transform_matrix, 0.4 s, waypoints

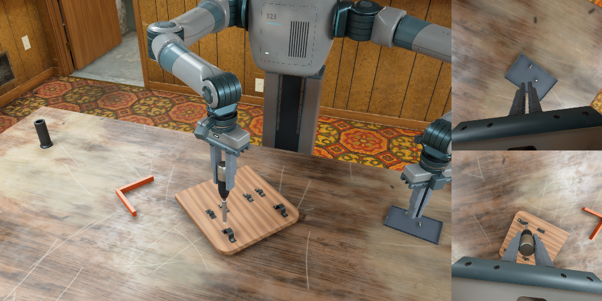R 731 -19 204, -1 0 -100, -37 -93 0, 31. L 525 478 59, -2 -1 -100, -53 85 0, 7. Base. Camera 1486 259 857, -77 -28 -57, -33 94 -1
right matrix: 0.930 -0.367 -0.007 0.731 -0.367 -0.930 -0.002 -0.019 -0.006 0.004 -1.000 0.204; gripper: 0.031
left matrix: -0.850 -0.527 -0.016 0.525 -0.527 0.850 -0.013 0.478 0.020 -0.002 -1.000 0.059; gripper: 0.007
base: 0.000 0.000 0.000

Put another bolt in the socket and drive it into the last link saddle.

right matrix: 0.930 -0.367 -0.007 0.731 -0.367 -0.930 -0.003 -0.019 -0.006 0.005 -1.000 0.205; gripper: 0.022
left matrix: -0.943 -0.153 0.296 0.519 -0.144 0.988 0.049 0.505 -0.300 0.004 -0.954 0.033; gripper: 0.009
